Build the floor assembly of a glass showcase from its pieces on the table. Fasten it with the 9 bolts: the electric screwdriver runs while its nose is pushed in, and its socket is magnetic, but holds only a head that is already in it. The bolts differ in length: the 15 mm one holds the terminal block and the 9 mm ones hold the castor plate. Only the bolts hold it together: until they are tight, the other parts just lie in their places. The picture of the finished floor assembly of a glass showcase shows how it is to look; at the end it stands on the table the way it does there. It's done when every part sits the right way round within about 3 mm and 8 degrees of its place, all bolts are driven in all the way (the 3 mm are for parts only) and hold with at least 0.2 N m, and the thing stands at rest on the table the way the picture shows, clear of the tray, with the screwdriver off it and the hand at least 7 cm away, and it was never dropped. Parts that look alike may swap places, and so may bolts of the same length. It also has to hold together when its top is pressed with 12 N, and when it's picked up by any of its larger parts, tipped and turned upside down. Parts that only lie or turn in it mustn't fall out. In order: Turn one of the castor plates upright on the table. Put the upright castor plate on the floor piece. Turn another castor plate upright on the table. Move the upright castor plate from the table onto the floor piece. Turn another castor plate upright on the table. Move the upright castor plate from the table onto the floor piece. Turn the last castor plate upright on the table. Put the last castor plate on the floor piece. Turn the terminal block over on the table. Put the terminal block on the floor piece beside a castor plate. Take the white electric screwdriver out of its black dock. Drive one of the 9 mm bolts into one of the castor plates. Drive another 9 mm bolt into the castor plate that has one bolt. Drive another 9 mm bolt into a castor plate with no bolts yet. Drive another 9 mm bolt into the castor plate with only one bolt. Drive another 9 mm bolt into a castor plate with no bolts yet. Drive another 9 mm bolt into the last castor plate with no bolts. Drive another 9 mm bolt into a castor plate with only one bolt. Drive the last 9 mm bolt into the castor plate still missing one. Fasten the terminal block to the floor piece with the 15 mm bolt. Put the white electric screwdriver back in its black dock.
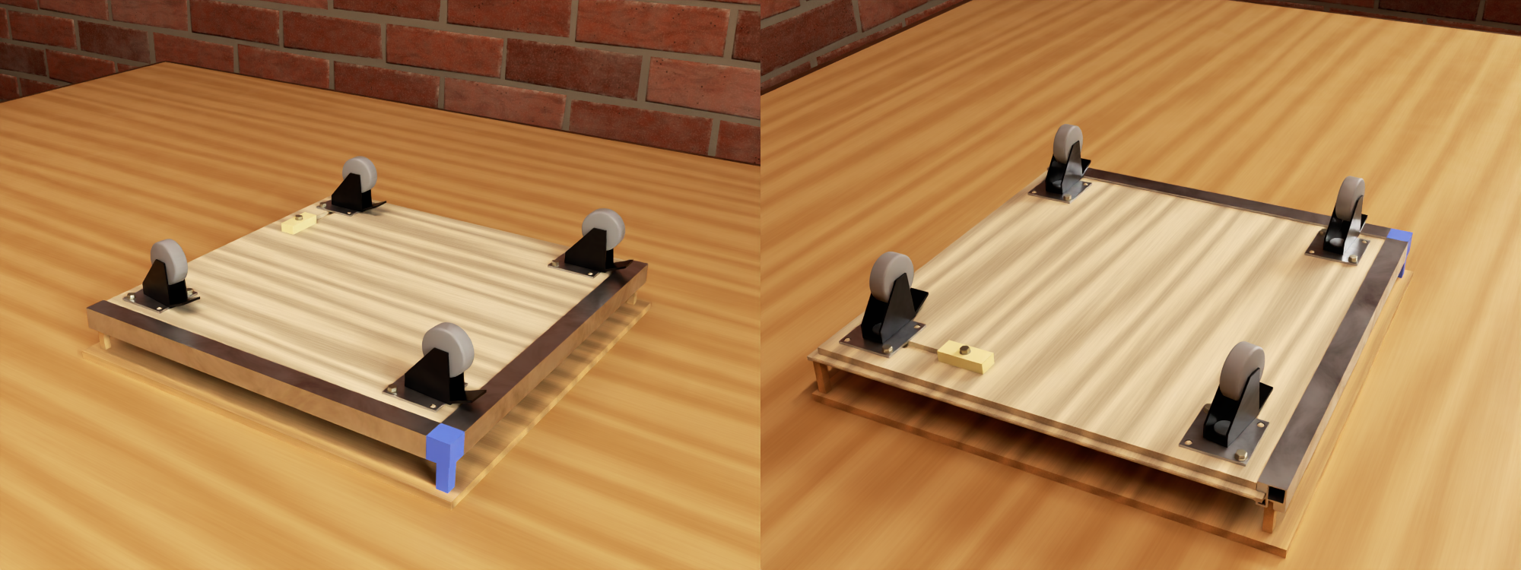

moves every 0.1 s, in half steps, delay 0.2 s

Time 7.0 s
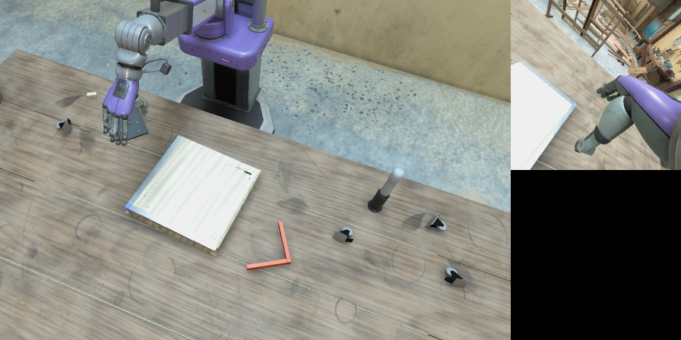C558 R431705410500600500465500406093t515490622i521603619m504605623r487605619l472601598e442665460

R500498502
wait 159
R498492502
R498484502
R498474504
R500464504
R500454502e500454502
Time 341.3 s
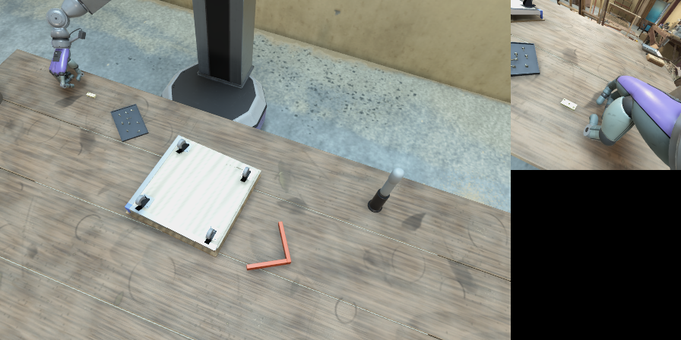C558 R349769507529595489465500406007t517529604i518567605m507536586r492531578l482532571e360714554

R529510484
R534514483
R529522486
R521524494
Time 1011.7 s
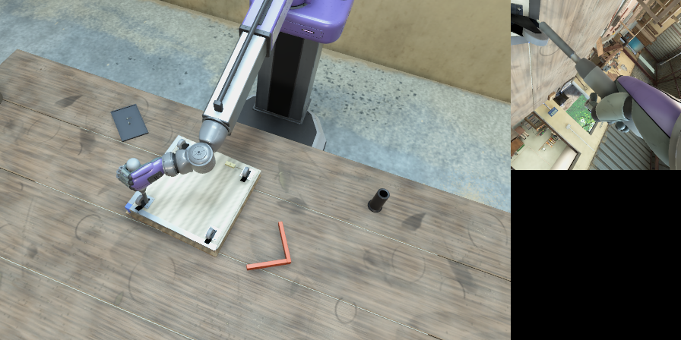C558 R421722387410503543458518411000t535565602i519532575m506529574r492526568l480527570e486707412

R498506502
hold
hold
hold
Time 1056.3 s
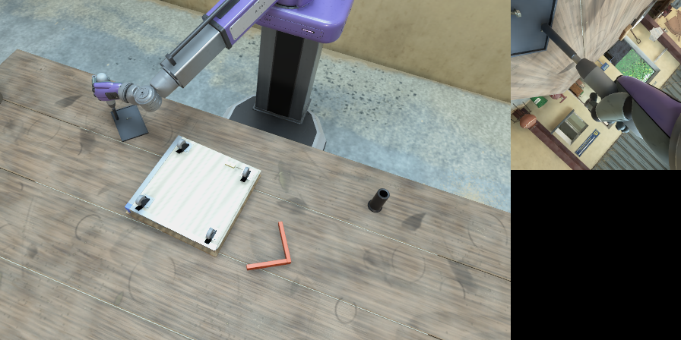C558 R384739489459505591411519458000t535565602i519532575m506529574r491526568l480527570e445719470

R500500528504530500500
R498500520502520500500r500503484
R497500512
hold
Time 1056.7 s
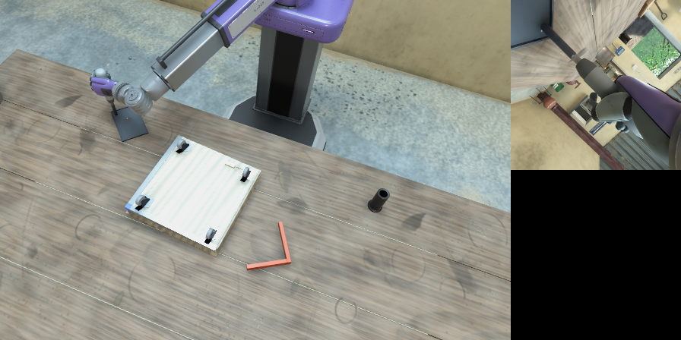C558 R385739495479505598404520478000t535565602i519532575m506529574r491526568l480527570e439719468

R500500504t498502499
R500498502
Rl502500482
R500496502
Rt499502499
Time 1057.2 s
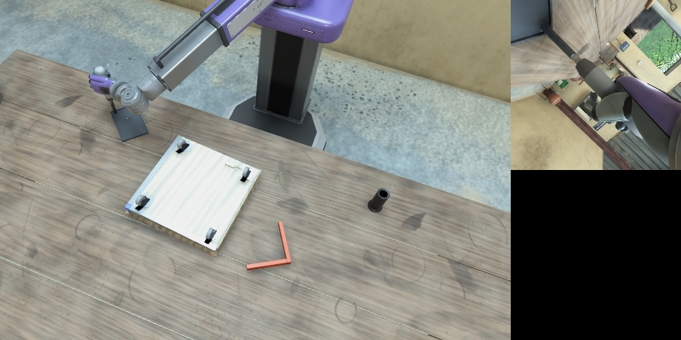C558 R385739495481505598404520480000t535565602i519532575m506529574r492526568l480527570e438719468

R500492502
R502486500
R502486500500492502500
R498490498500484502500
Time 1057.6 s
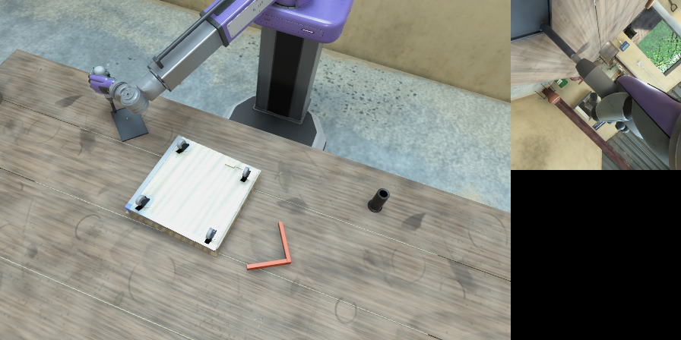C558 R385738496481504598404520480000t535565602i519532575m506529574r492526569l480527570e438718468

R496492496498476502500
R497492494498470502500
R495494492498468502500
R493498491500466500500
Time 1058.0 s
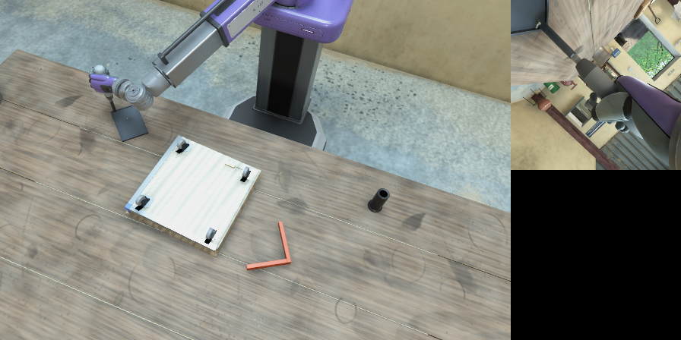C558 R383736494465504594408518465000t535565602i519532575m506529574r492526569l480527570e444717473

R491500491500466500500
R491502491498466498500
R491504489498470498500
R493504491500476498500
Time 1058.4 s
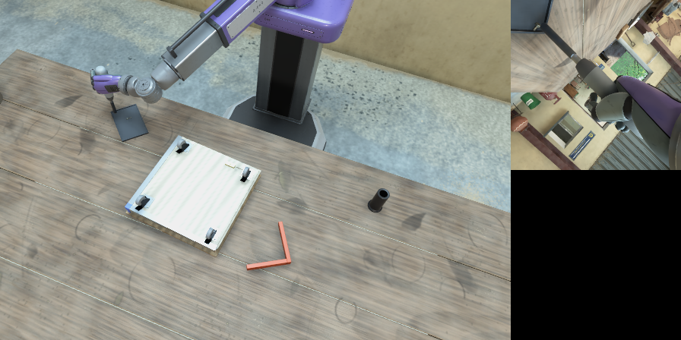C558 R380737491443503582419519444000t535565602i519532575m506529574r492526569l480527570e448717481

R496502496500486498500
R500500500498494498500
hold
hold
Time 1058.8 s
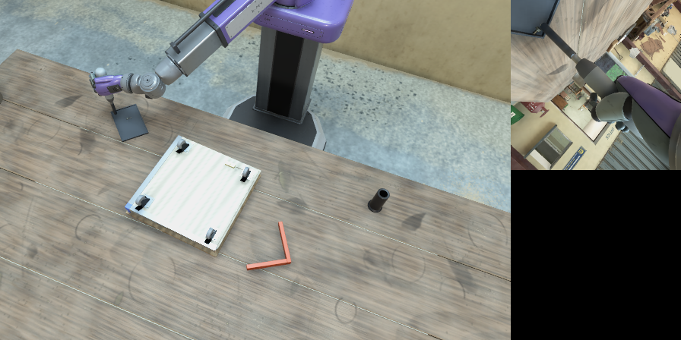C558 R379738489434503575426520435000t535565602i519532575m506529574r492526568l480527570e450717484

hold
hold
hold
hold
hold
Rt499503499
Rr499503484
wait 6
Rt499502498
hold
hold
hold
hold
Rl503500481
hold
Rt499502500
hold
Rl502500481
hold
hold
Rl502500482
hold
Rt498503498
Rr500503484
hold
R503496506498510500500
R505496512498522502500
R507496513498528502500
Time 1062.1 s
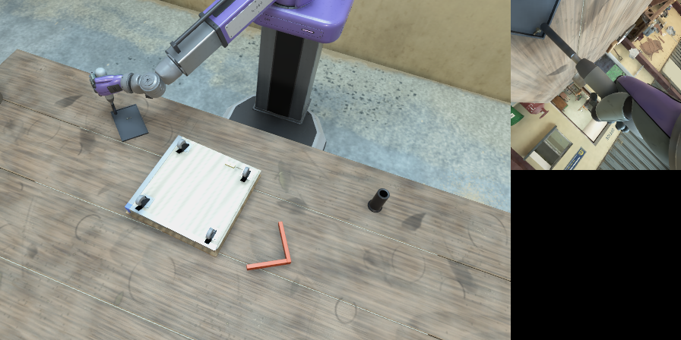C558 R379738490435504576426519436000t535565602i519532575m506529574r492526568l480527570e450717484

R509496511500532500500
R511494511500534498500
R511494509498532498500
R509494509498532500500
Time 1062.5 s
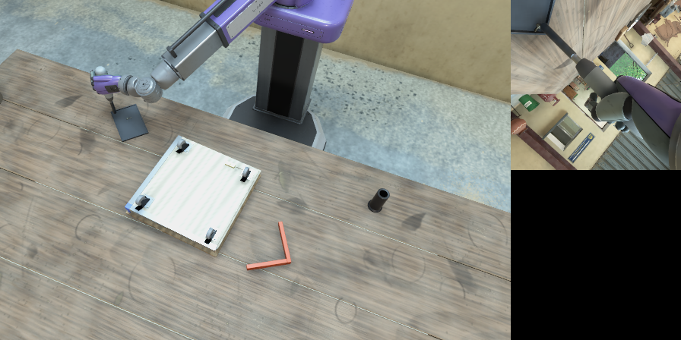C558 R381738493452503588414519453000t535565602i519532575m506529574r492526568l480527570e446718476

R507494509498532498500
R503500506498524498500
R502504502
R502506500t499502498
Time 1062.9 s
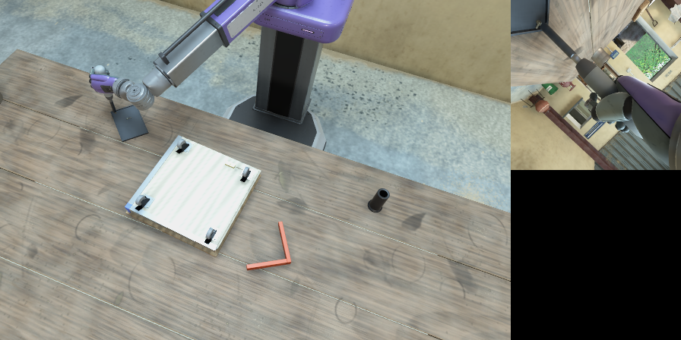C558 R384737495473504596406519473000t535565602i519532575m506529574r492526568l480527570e440718470

R502504502
R502504502
hold
R498500500500490500500
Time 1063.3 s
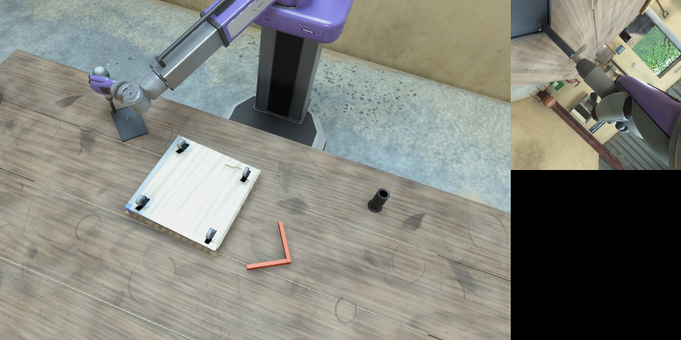C558 R384739495476504597405519475000t535566601i519532575m506529574r492526568l480527570e440719469

R492500497500476500500r499502484
R490500495498468500500t499502500
R491500493500466500500
R491500493500464500500
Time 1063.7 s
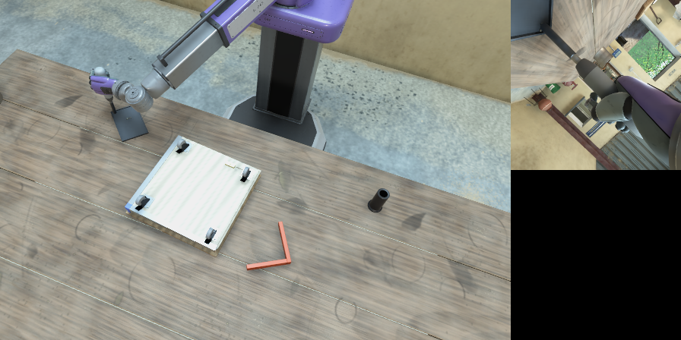C558 R383739494465504594408519465000t535566601i519532575m506529574r491526568l480527570e443719474

R491500493500464500500
R492500497500474500500r500503484
R496500502
R498500504l503500481
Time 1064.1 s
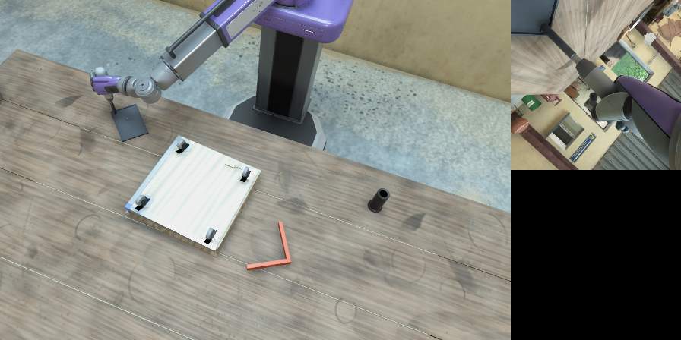C558 R380739492444504582419519444000t536565602i519532575m506529574r491526568l480527570e448719482

hold
R500496502
R500494502t498502498
R500490502
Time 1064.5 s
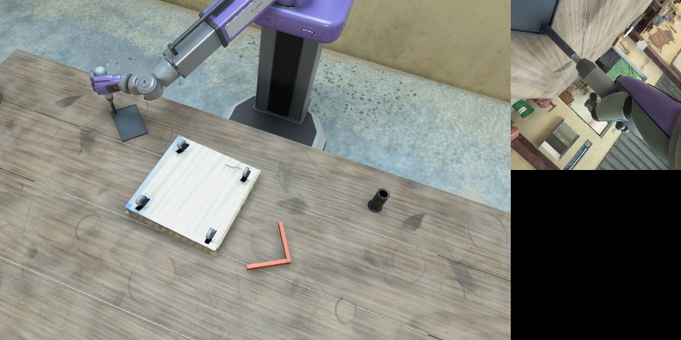C558 R379739492441505581421519442000t536565602i519532575m506529574r492526568l481527570e448718483

R502486502
R503490492500492500500l502500482
R506496480498484498500
R506500482498486498500
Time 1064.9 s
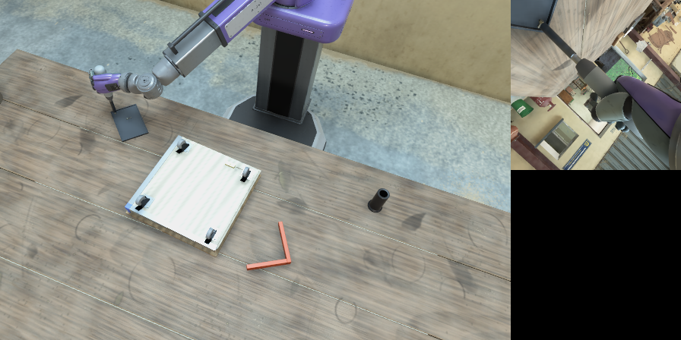C558 R379737492439504580422519440000t535566601i519532575m506529574r492526568l480527570e448717484

R503500492500492500500
R500498500
Rt499501500
hold
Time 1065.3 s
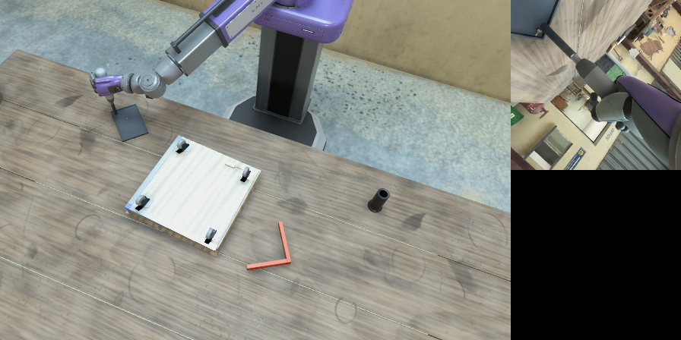C558 R379738489434503575427520435000t535566601i519532575m506529574r492526568l480527570e450717484

hold
hold
hold
hold
hold
hold
hold
Rt499502499
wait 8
Rr499503485
hold
hold
hold
hold
hold
hold
R500502502
R498506502496500498500
R498504504
R499500506
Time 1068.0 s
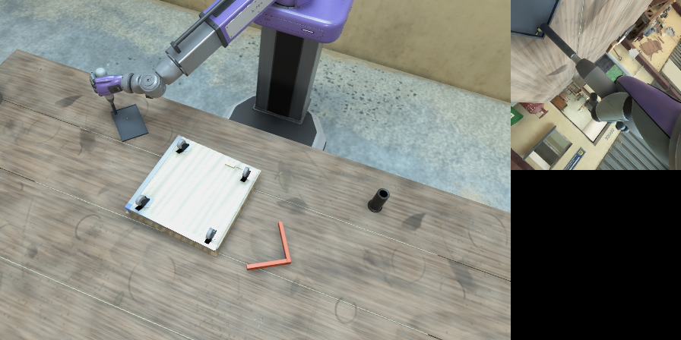C558 R379738489434504575427520435000t535565602i519532575m506529574r491526568l480527570e450718485

R499498506498500500500t499503499
R498498506
hold
R500496504
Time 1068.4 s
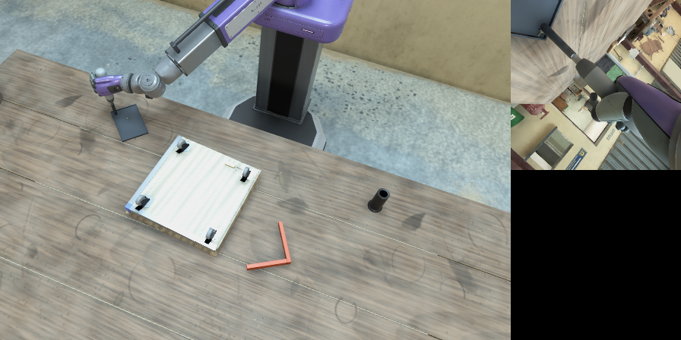C558 R379739490434505575427519435000t535565602i519532575m506529574r491526568l480527570e449718485

Rr500503485
R500494502
R500492504
R499492506
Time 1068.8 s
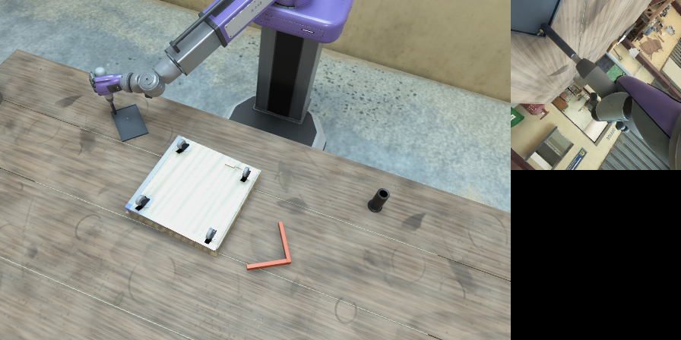C558 R378739491434505575427519435000t536565602i519532575m506529574r492526568l480527570e449718486

R498494506
R498494506
R498494506
hold
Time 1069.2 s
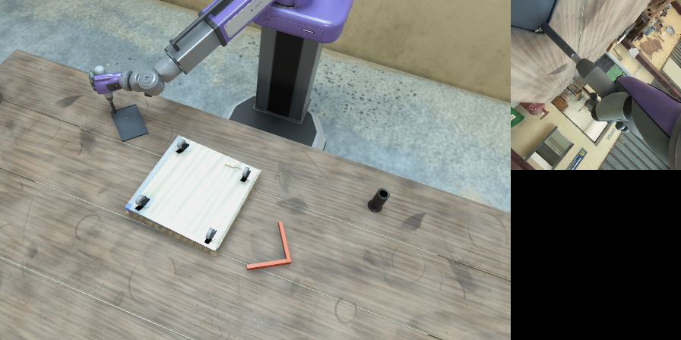C558 R378738492434505575427519435000t536565602i519532575m506529574r492526568l480527570e449717487

R500496504t498502498
R500496504
R498498504
Rt499502499
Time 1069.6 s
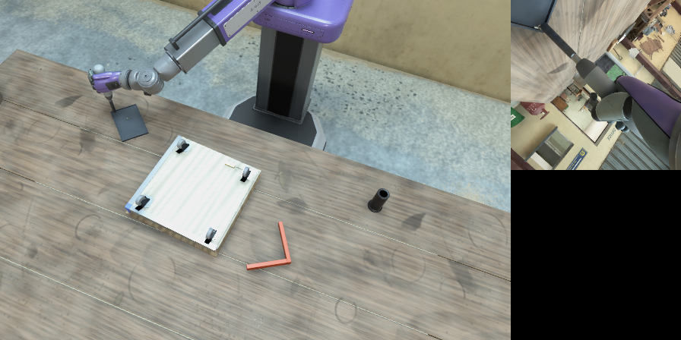C558 R377737492434505575427519435000t535566602i519532575m506529574r492526568l480527570e448716487

R500498502
hold
hold
hold
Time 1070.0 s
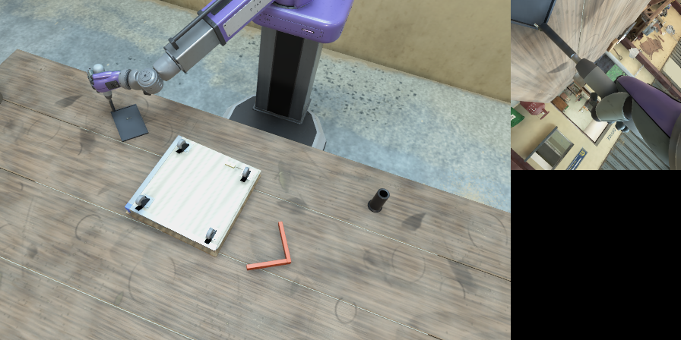C558 R377737493434505575427519435000t535566601i519532575m506529574r492526568l480527570e448716487

hold
Rr499503485
hold
hold
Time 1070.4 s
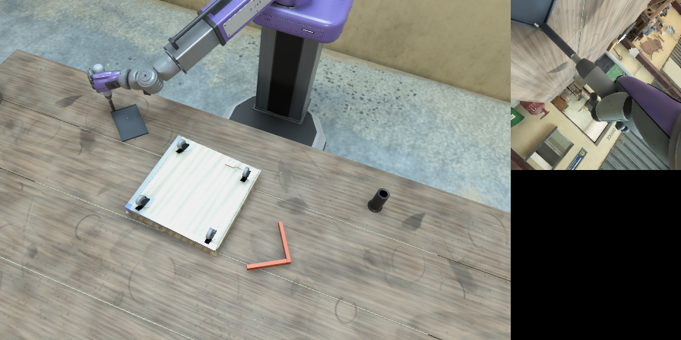C558 R377737493434505575427519435000t535565601i519532575m506529574r492526568l480527570e448716487

hold
Rt499502500
hold
hold
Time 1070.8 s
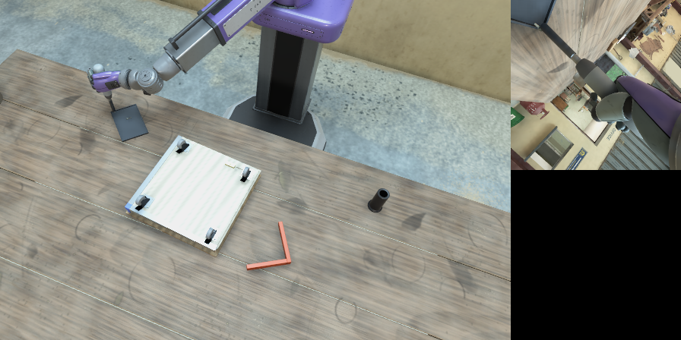C558 R377737493434505575427519435000t535565601i519532575m506529574r491526568l480527570e448716487

hold
hold
hold
Rt498502498
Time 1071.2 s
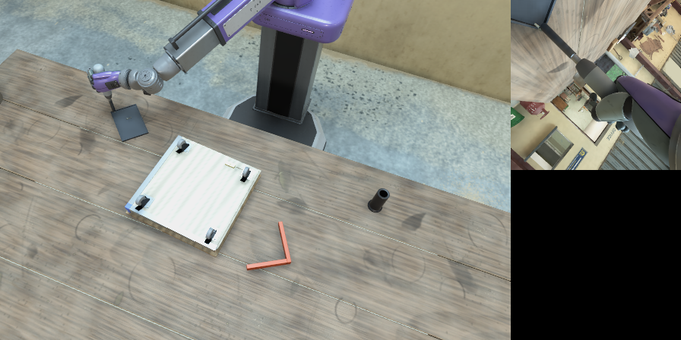C558 R377737493434505575427519435000t536565603i519532575m506529574r491526568l480527570e448716487

hold
hold
hold
Rt499502499
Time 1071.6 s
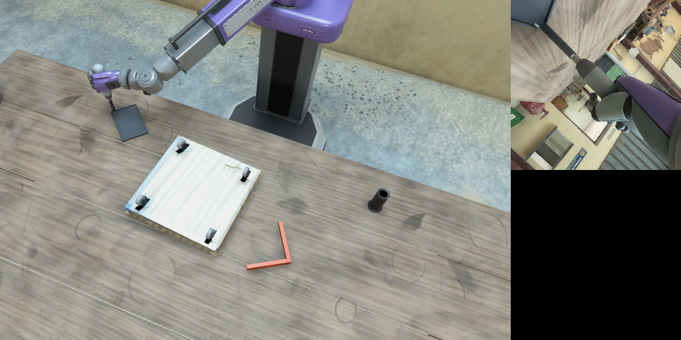C558 R377737493434505575427519435000t535565602i519532575m506529574r491526568l480527570e448716487

hold
hold
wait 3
R502496500
R502494498
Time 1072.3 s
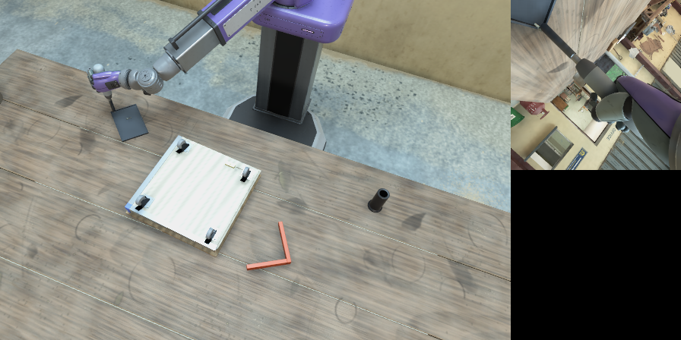C558 R377737493434505575427519435000t535565602i519532575m506529574r491526568l480527570e448717487

R502490500r500503484
R500488504
R497490510
R497492510
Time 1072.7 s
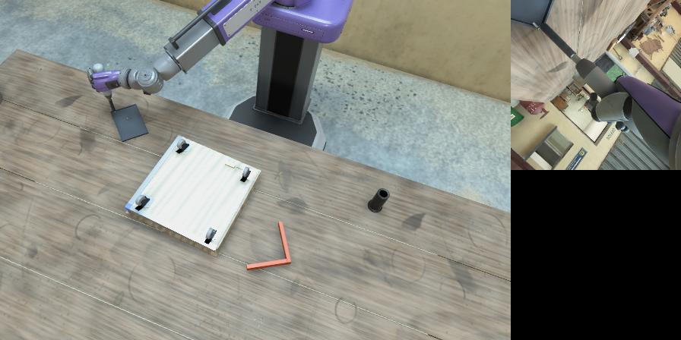C558 R377736493434505575427519435000t535565602i519532575m506529574r492526568l480527570e448715487

hold
R500496502
hold
hold
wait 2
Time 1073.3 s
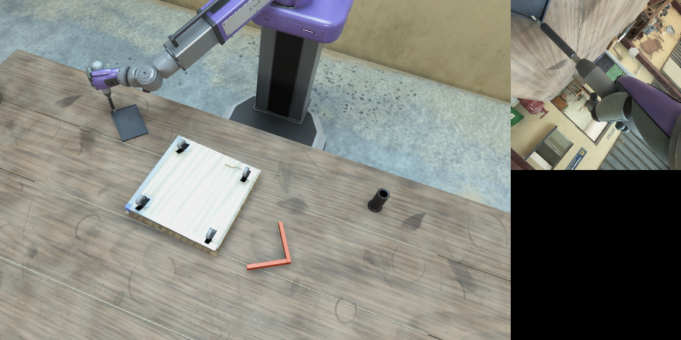C558 R376735494434505575427519435000t535565602i519532575m506529574r492526568l480527570e448715488

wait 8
Rr499503485
hold
hold
hold
hold
hold
hold
Rt499503499l502500481
hold
hold
hold
hold
hold
hold
Rt499502498
hold
hold
Rt499502499
hold
hold
hold
Rr500503485
hold
R500502502
R500506502
R500504502
R502502502
R502502502
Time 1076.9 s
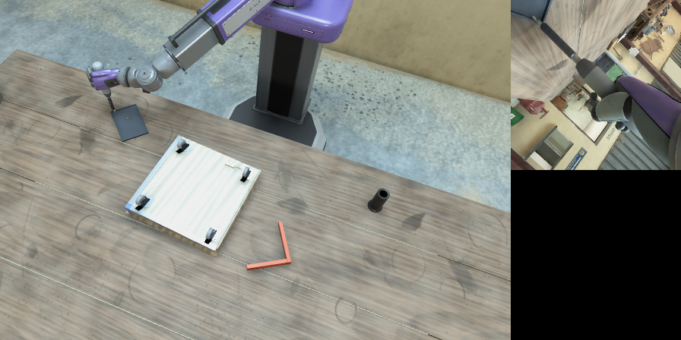C558 R376736494434505575427519435000t536565601i519532575m506529574r492526568l480527570e448716488

R502502500l503500481
hold
hold
hold
